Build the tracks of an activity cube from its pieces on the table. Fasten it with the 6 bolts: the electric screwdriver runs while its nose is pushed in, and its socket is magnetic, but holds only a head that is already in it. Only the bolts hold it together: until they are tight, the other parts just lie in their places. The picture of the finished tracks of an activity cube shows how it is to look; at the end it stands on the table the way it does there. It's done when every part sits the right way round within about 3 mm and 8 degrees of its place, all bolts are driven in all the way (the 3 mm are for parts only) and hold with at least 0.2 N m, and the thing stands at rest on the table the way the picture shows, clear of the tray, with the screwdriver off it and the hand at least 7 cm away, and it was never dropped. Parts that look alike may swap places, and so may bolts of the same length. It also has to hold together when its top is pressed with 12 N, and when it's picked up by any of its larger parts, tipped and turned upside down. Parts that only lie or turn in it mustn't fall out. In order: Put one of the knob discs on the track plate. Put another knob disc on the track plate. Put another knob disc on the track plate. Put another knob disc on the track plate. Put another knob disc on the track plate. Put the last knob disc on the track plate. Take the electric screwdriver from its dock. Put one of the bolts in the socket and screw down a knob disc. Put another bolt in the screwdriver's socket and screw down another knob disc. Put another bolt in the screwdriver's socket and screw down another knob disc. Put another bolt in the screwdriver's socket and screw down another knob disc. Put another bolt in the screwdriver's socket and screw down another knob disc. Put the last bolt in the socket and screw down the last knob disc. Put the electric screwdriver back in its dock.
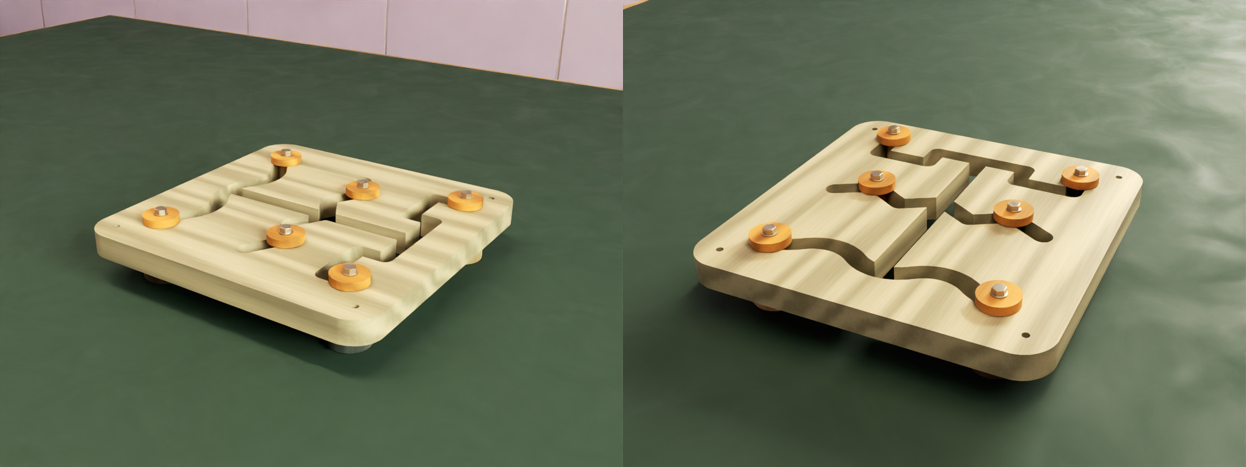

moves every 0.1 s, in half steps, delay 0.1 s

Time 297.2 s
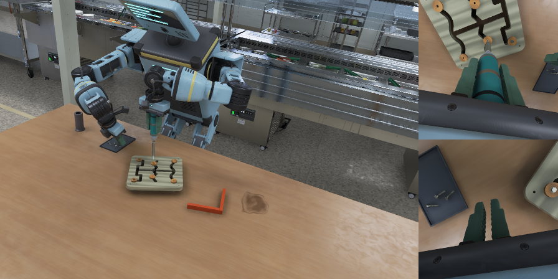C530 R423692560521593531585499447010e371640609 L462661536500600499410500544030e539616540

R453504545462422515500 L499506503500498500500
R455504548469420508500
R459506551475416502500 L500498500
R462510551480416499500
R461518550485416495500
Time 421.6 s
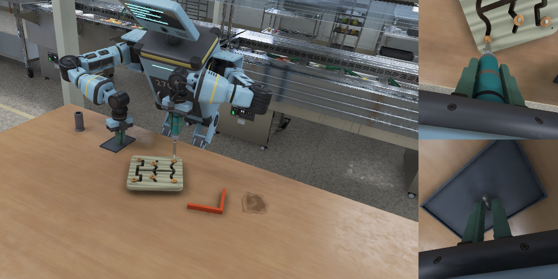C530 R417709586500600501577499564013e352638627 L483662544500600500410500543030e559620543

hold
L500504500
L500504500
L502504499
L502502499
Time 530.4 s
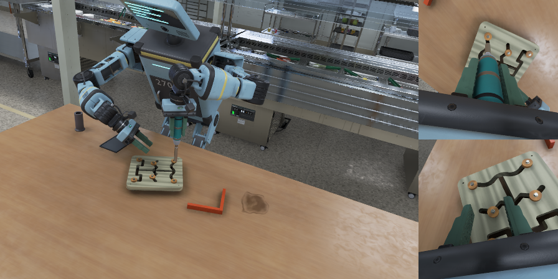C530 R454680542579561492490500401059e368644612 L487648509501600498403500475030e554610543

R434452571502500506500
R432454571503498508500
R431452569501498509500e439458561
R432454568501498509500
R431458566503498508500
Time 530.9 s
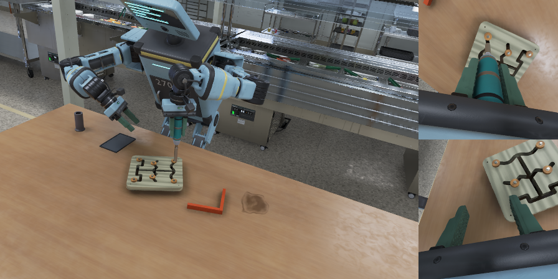C530 R436666561574567492489499401060e350634629 L487648509501600498403500475030e554610543

R431464566503498508500
R429464568501500509500
R430470572502500511500
R431472574502498511500e466472580
R431474574501498509500
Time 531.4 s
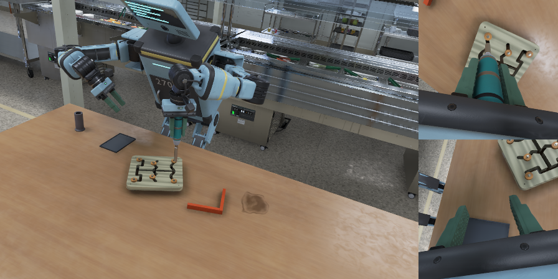C530 R417657580568573492489500401060e339627649 L487648509501600498403500475030e554610543

R429474575503500508500
R429476578502500511500 L492496510500502500500
R429480578502498511500 L481494522500506500500
R433484573503498508500 L472496537500512500500
R436486566503498508500 L463498550500514500500
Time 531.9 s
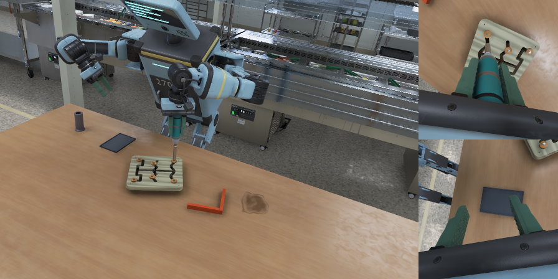C530 R398650600561579493489499401060e335623674 L484647512501600498402500478030e553610543

R451490549502500506500 L453500564500518500500
R468492531501500504500 L444500575502522499500
R482496516 L439500578502522499500
L436498578500524500500
L434498579501524502500
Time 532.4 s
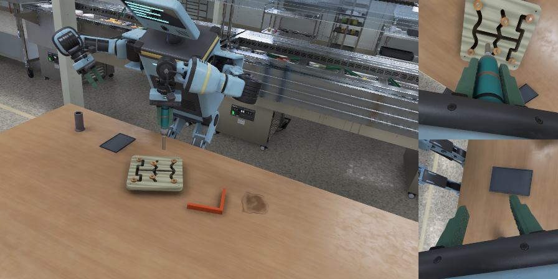C530 R389648610558581493490499401060e335622684 L470647531501600498400501497030e542609541

L437500579501524502500e441490498
Re500494500 L437500579500524500500
L435498580500524500500
L433498580501524502500
L434502579503522501500
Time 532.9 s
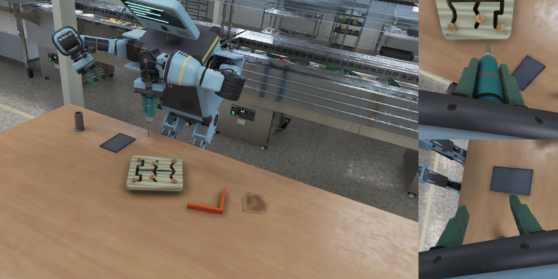C530 R389648610558581494490500401060e335622684 L452647553500600498402501520030e524607541

L434500579500522500500
L434498579500524500500
L442506569500522500500e428494521
L452518558500518500500
L471526536501512502500
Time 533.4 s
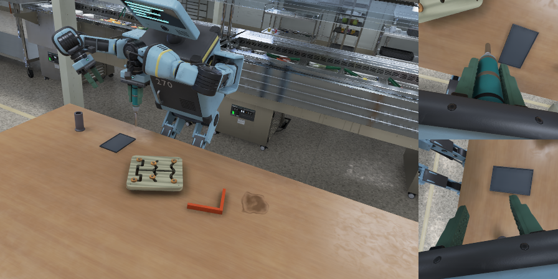C530 R389648610558581494490500401060e335621684 L435649573500600498408501540030e504606546

L489528517
L499518503
hold
hold
hold
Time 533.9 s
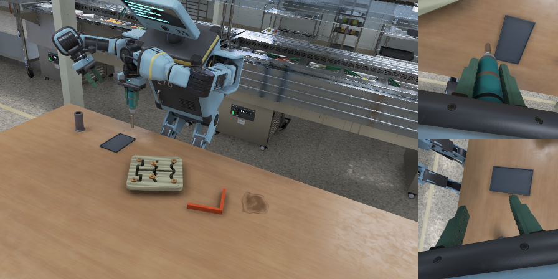C530 R389648610558581494490500401060e335621684 L432654577499600499410500543030e502609546

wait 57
B500497500
B500493500
B500489500
B500485500
B500481500
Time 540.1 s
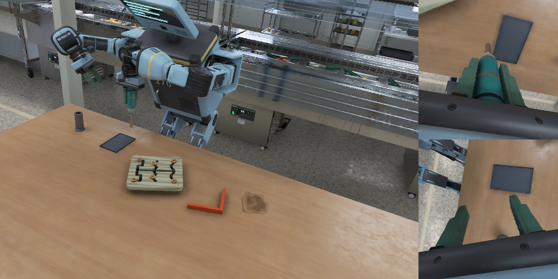C530 R386648611558581494490500401060e331621686 L429654578499600499410500543030e498609548

B500478499
B500475499
B500472500
B500469500
B500467499
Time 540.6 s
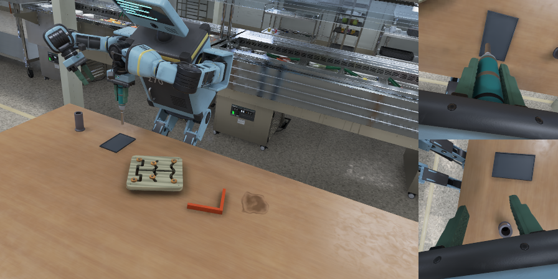C530 R373648617558581494490500401060e318621692 L417654584499600499410500543030e485609554

B500466499
B500464500
B500463500
B499462499
B499462499
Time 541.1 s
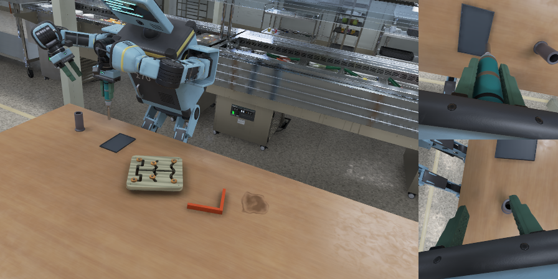C530 R356648625558581494489500401060e300621701 L399654592499600499410500543030e467609562

B500462500
B500462500
B500464499
B500466499
B500467500
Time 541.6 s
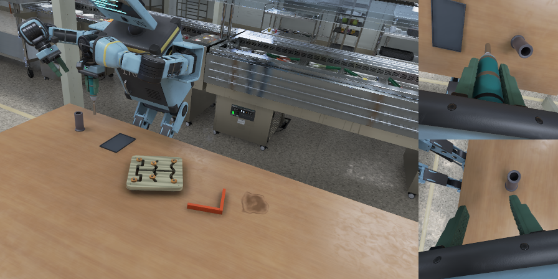C530 R337648635558581493489500401060e282621710 L380654601500600499410500544030e449609571

B500469500
B500472499
B500475499
B500478500
B500482500
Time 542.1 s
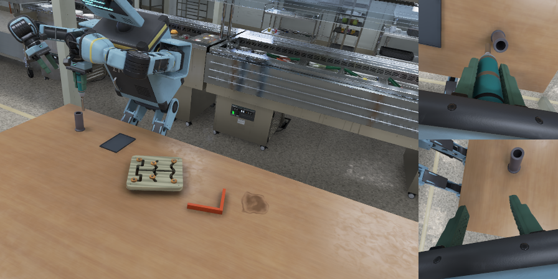C530 R323648641558581493489500401060e269621716 L366654608500600499410500544030e435609577

B500486500
B500489500
B500493500
hold
hold
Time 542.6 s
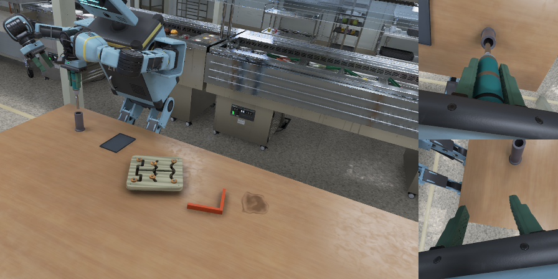C530 R317648644558581493489500401060e264621719 L360654611500600499410500544030e430609580

hold
hold
hold
hold
hold
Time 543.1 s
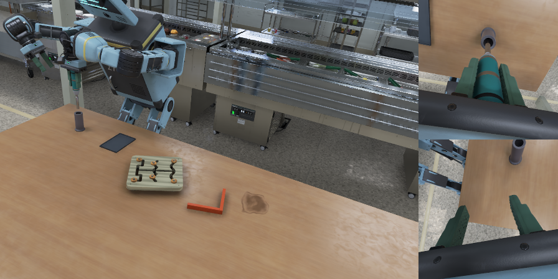C530 R317648644558581493489500401060e264621719 L361654611499600499410500544030e431609580

hold
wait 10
L500506500
L501516502
L500530500
L499540498
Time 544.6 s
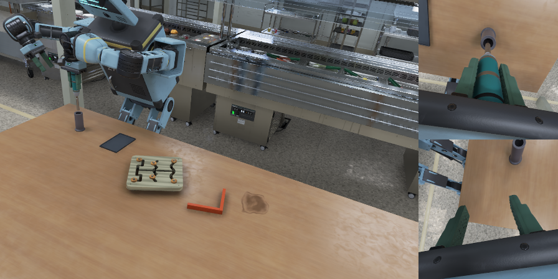C530 R317648644558581493489500401060e264621719 L360657611500600499410500544030e430611579

L497546499
L498546501
L499548503
L498548501
L500548500
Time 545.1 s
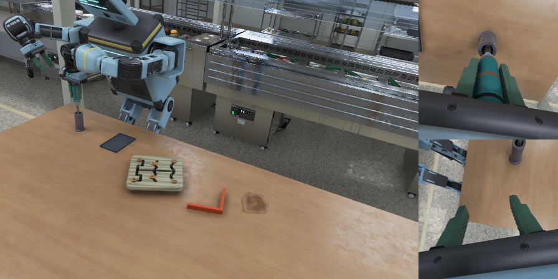C530 R317648644558581493489500401060e264621719 L360671611500600499410500544030e430619579

L502544499
L502536499e503514498
L500524500
L500514500
L501508502
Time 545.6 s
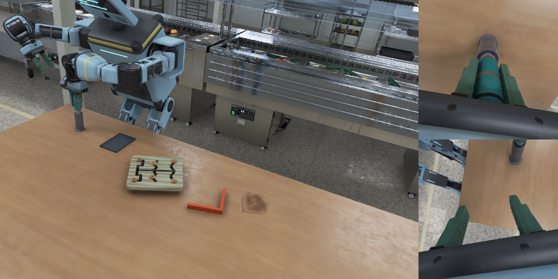C530 R317648644558581493489500401060e264622718 L360680611500600499410500544030e430623578

L500506500
L500504500500500500530
hold
hold
hold
